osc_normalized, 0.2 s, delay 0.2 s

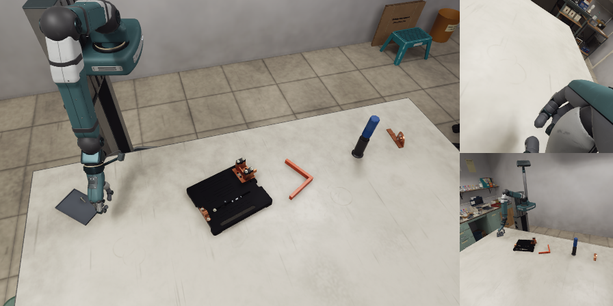R 80 -533 47, 12 3 -99, -16 -99 -5, 7, tips 18 31 107, 18 63 108, 6 44 74. Base. Camera 489 -1148 1047, 2 65 -76, 100 -2 0

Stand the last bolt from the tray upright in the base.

[-0.216, 0.093, -0.036, 0.010, -0.020, -0.155, 0.85, 0.000, 0.000, 0.000, 0.000, 0.000, 0.000, 0.000, 0.000, 0.000, 0.000, 0.000, 0.000]
